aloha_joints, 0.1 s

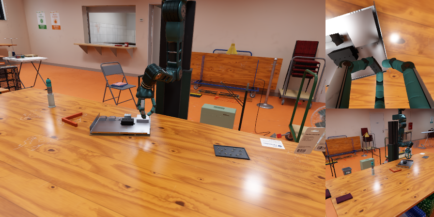R joints 15 -15 122 -35 -111 -85, 263 -94 88, 9 8 -99, 51 85 12, 28, tips 0 -26 152, 13 8 148, -22 12 151. Torso joints 749. Base. Camera 1263 180 494, -93 -17 -34, -19 98 5
[0.259, -0.267, 2.122, -0.607, -1.930, -1.479, 0.19, 0.000, -0.026, 0.152, 0.013, 0.008, 0.148, -0.022, 0.012, 0.151, 0.749, 0.000, 0.000, 0.000]

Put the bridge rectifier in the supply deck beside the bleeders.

[0.405, -0.278, 2.138, -0.547, -1.936, -1.296, 0.09, 0.000, -0.019, 0.149, 0.013, 0.008, 0.148, -0.012, 0.007, 0.147, 0.749, 0.000, 0.000, 0.000]
